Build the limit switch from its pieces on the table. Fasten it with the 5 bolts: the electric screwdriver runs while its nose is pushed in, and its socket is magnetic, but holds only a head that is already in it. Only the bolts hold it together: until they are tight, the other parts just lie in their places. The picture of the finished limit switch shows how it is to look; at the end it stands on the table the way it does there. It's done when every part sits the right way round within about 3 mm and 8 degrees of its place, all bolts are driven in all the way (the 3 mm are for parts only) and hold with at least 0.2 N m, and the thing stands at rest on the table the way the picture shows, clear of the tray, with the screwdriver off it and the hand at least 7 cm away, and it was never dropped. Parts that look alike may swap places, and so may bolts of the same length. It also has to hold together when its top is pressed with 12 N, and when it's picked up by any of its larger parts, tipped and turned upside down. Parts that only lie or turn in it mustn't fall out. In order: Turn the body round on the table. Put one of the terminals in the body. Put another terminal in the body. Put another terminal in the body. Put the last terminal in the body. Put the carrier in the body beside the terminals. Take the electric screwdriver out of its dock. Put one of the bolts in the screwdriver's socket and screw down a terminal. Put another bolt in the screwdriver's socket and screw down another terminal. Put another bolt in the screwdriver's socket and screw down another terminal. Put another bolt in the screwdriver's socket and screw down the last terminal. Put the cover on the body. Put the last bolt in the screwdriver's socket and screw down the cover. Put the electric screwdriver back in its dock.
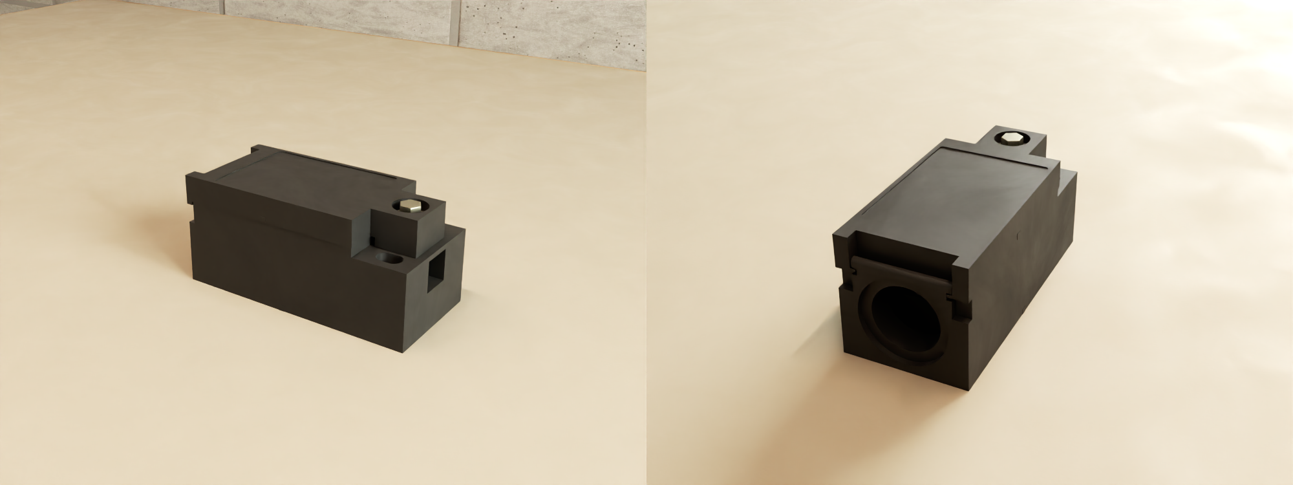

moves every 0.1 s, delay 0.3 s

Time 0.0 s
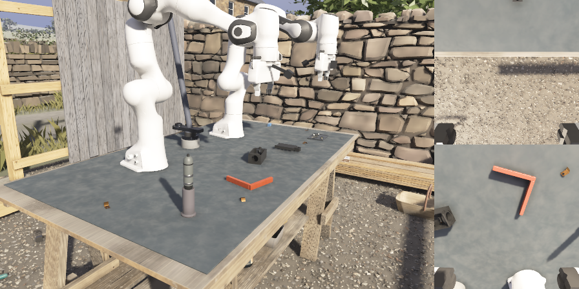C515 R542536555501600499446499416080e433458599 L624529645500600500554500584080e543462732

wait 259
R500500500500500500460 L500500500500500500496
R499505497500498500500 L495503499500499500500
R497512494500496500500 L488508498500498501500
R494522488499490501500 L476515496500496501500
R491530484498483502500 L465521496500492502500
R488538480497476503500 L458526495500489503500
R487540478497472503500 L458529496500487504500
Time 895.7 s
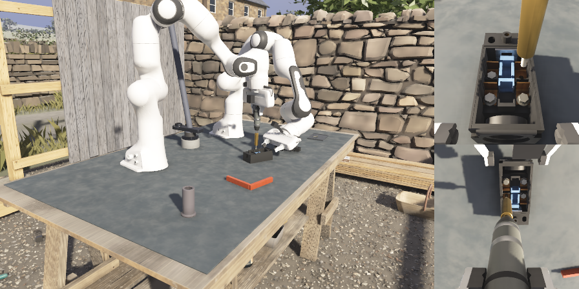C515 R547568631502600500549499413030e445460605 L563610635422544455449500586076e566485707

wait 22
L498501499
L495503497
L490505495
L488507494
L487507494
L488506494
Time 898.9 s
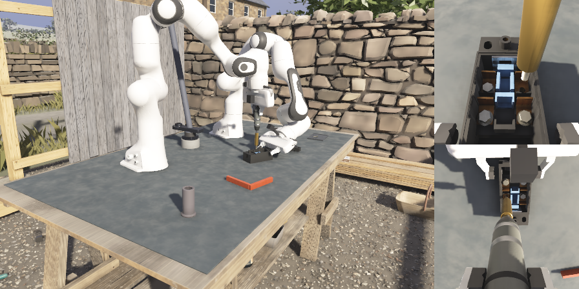C515 R547568631502600500549499413030e445460605 L557614632422544455449500586076e566486704

L500500500
L500500500500500500460
L500500500500500500460
L500500500500500500460
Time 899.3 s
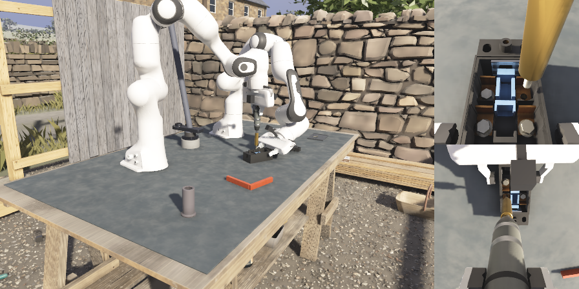C515 R546568631502600500549499413030e445460605 L555615631422544455449500586076e566487703

L500500500500500500460
L500500500500500500460
L500500500500500500490
L500500500500500500490
L500500500500500500490
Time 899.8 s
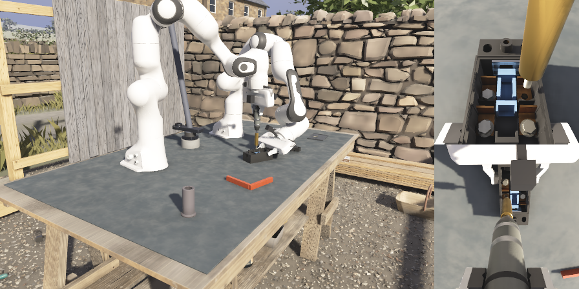C515 R546568631502600500549499413030e445460605 L556615631422544455449500586061e566487703

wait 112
R500500500
R499502500
R498505501
R498509501
R498511500
R498512499
R499510499
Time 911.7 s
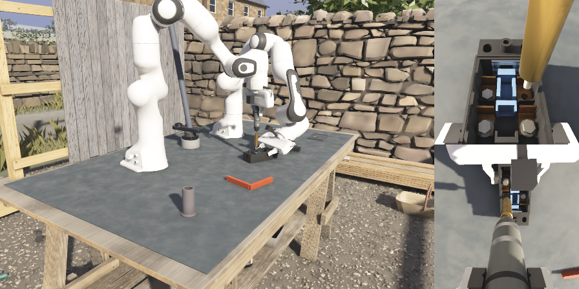C515 R546569631502600500549499413030e445460605 L556615631423544455449500586061e566487703

R500507499
R500503500
R500501500
hold
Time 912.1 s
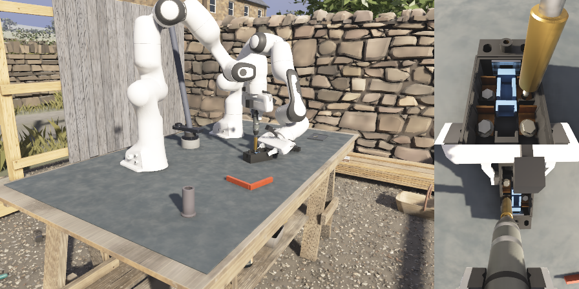C515 R545574631502600500549499413030e448461605 L556615631423544455449500586061e566487703

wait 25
R499499499
R498498498
R498498498501500500500
hold
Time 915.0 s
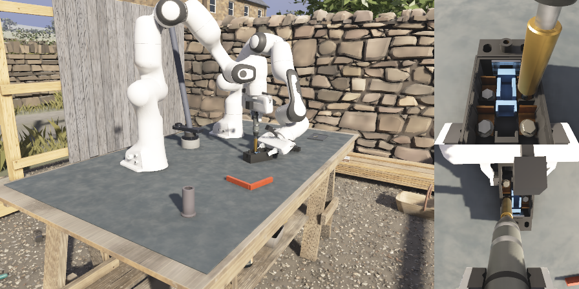C515 R545575631502600500549499413030e448461604 L556615631423544455449500586061e566487703

R500499500
hold
hold
hold
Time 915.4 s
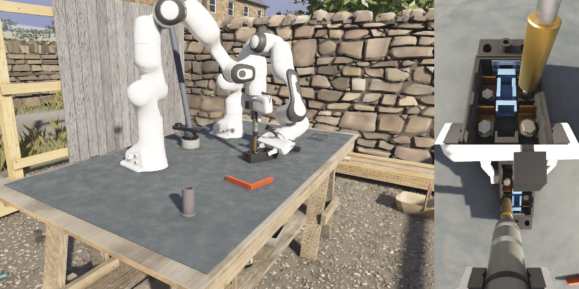C515 R545575631502600501549500413030e447461605 L556615631423544455449500586061e566487703

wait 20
R501499500
R502499500
hold
R501500500
hold
hold
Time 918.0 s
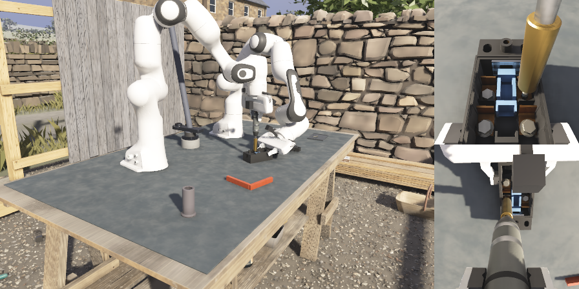C515 R545574631502600501549500413030e448461604 L556615631423544455449500586061e566487703

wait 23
R500499501499500500500
R499499502498500500500
hold
R500499501
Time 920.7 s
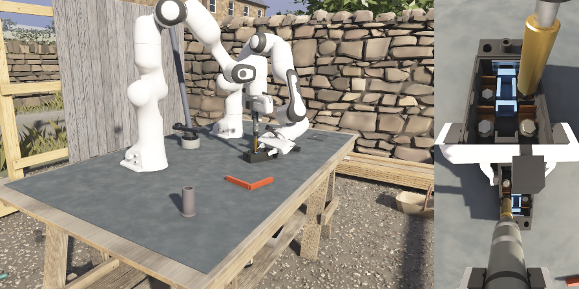C515 R546575631502600501549500413030e448461604 L556615631423544455449500586061e566487703

hold
hold
hold
hold
hold
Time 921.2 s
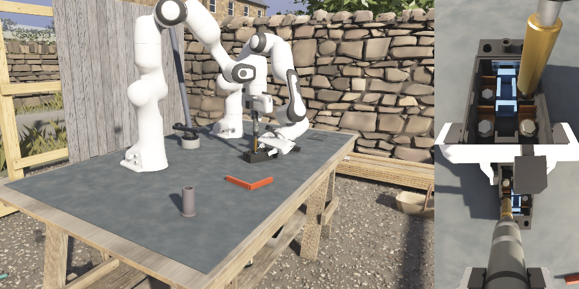C515 R545575631502600500549499413030e448461605 L556615631423544455449500586061e566487703

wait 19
R500500500
R500503500
R500505500
R500504500
R500503500
R499505500
R499505500
hold
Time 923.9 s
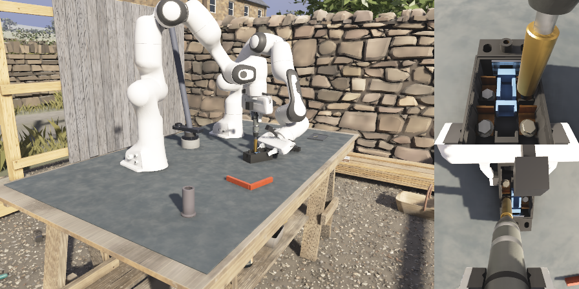C515 R545576631502600500549499413030e449461604 L556615631423544455449500586061e566487703

R500504500
R500502500
R500503500
R500503500
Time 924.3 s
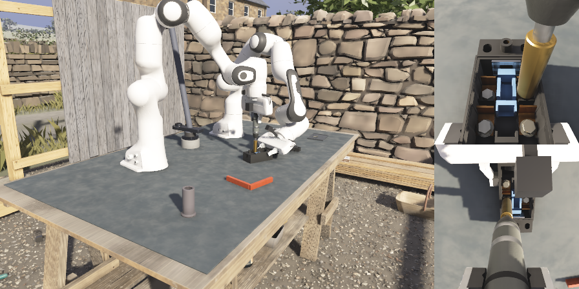C515 R545577631502600500549499413030e450461604 L556615631423544455449500586061e566487703

R500504500
R500505500
R500505500
hold
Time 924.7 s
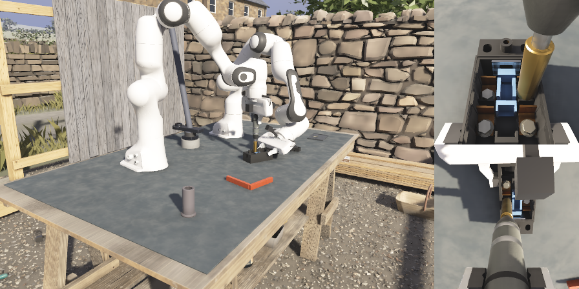C515 R545578631502600500549499413030e451462604 L556615631423544455449500586061e566487703

R499505500
hold
R499505500
hold
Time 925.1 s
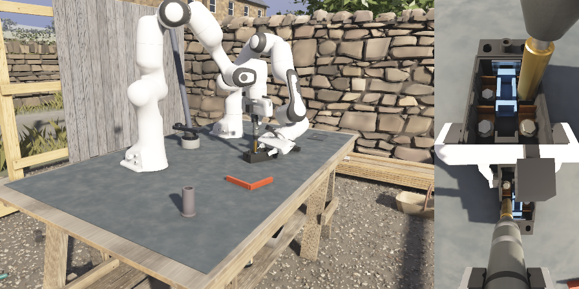C515 R546579631502600499549499413030e452462604 L556615631423544455449500586061e566487703

R499505499
hold
R499506500
hold
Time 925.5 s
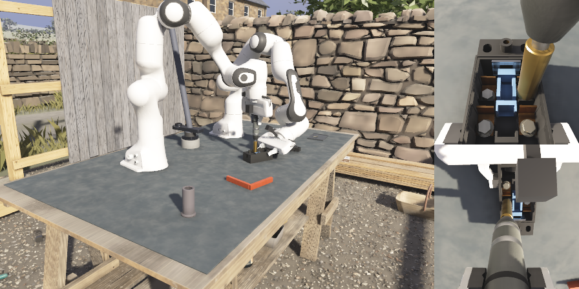C515 R545579632502600499549499413030e452462604 L556615631423544455449500586061e566487703

hold
hold
hold
hold
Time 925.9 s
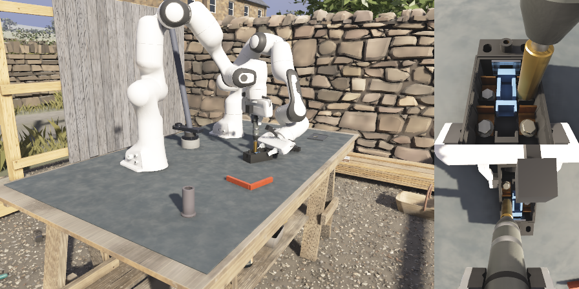C515 R545579632502600499549499413030e452462604 L556615631423544454449500586061e566487703

hold
R500505499
hold
R499505500
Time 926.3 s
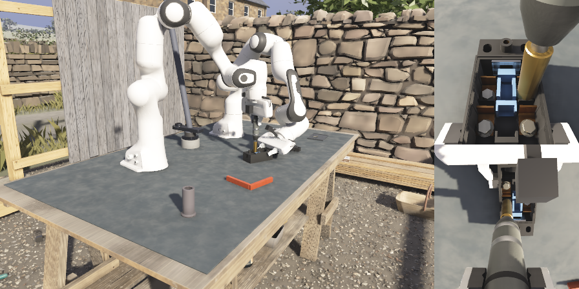C515 R545580631502600499549499413030e452462604 L556615631423544454449500586061e566487703

R499505500
hold
hold
R499506500
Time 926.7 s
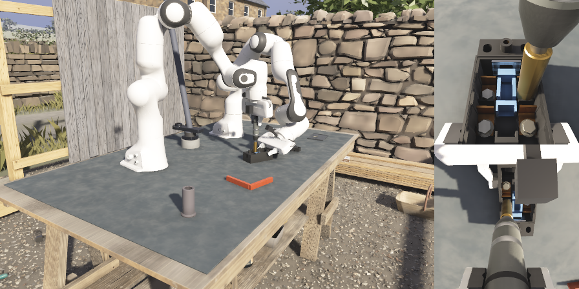C515 R546580631502600500549499413030e452462604 L556615631423544454449500586061e566487703

hold
hold
hold
hold
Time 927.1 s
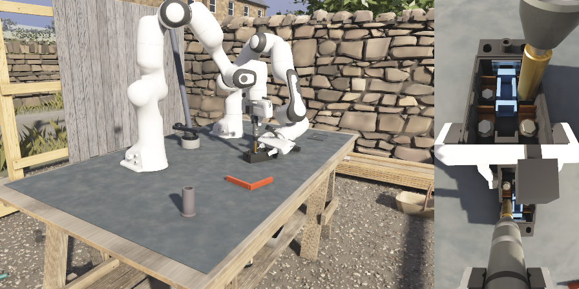C515 R546580631502600500549499413030e453462604 L556615631423544454449500586061e566487703

hold
hold
hold
hold
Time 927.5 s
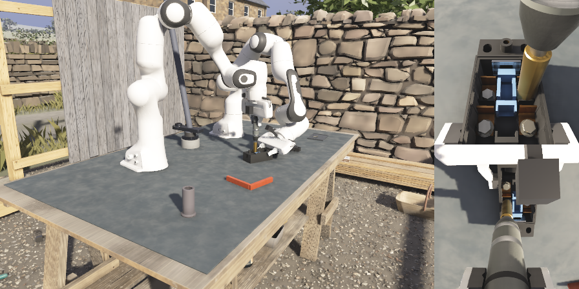C515 R546581631502600499550499413030e453462604 L556615631423544454449500586061e566487703

L500500500500500500500
hold
hold
hold
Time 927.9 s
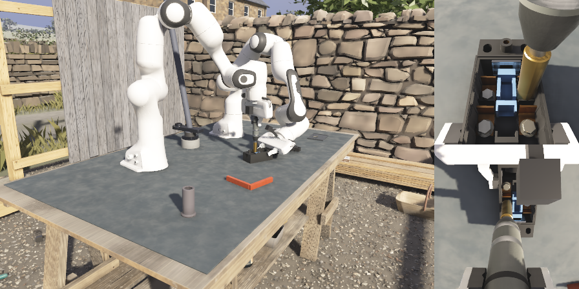C515 R545581631502600500550499413030e453462604 L556615631422544455450500586061e566487703

R499505499
R499506499
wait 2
R499506500
hold
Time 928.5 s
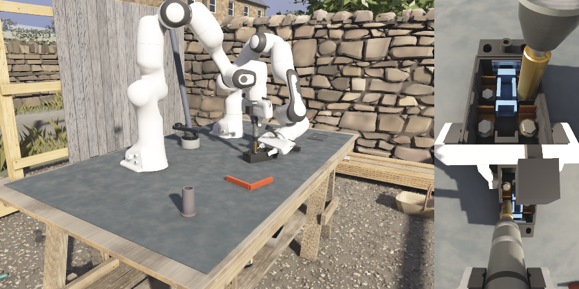C515 R546581631502600500549499413030e453462603 L556615631422544455450500586061e566487703

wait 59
R499504500
R499499500
R499492500 L500499500
R499486500
R500478500
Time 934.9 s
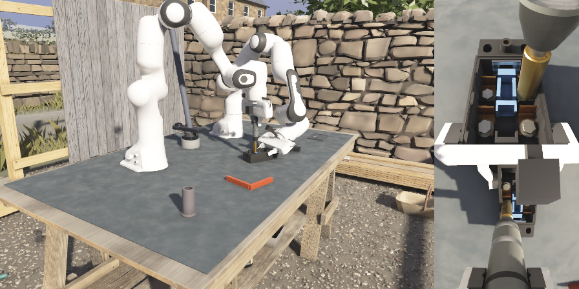C515 R545580632502600500549499413030e453462603 L556615631422544455450500586061e566487703

R501471499
R499468498
R497467496 L500500500500500500515
R492471489
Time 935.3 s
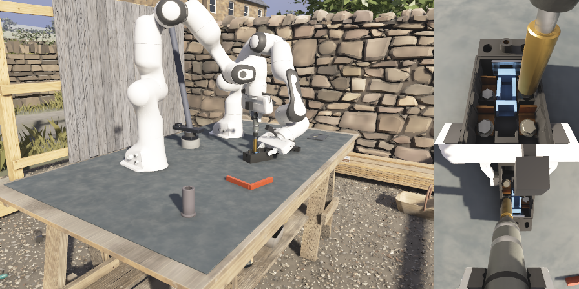C515 R545574631502600500549499413030e449461604 L555614631422544455450500586061e566487703

R486480480
R480489470
R477493464
R476494461 L502498502
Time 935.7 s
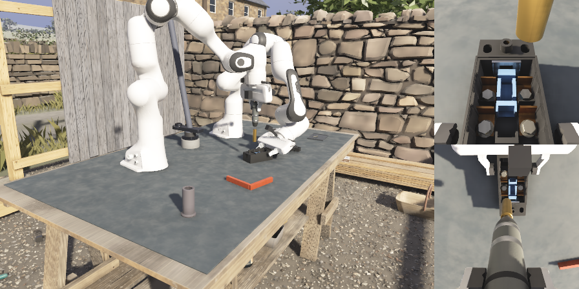C515 R543562628502600500550498413030e439459606 L555614631422544455450500586076e566487703

R476494461 L505495504
R476494461 L512490507
R476494462 L517484510
R475494463 L523480513500501498500
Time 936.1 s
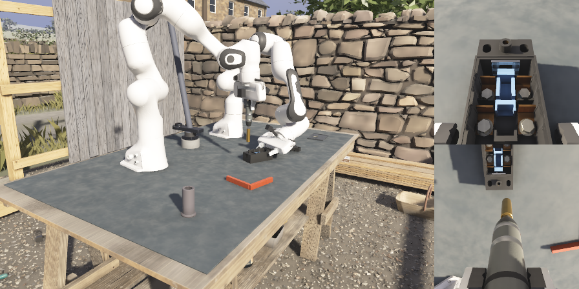C515 R532559611503600500550499413030e423459608 L556614632423544455450500586076e566486704

R475493464 L526479516499502496500
R479493469 L527481520498505489500
R485495477 L525485525497508481503
R492497487 L522490526496512475500
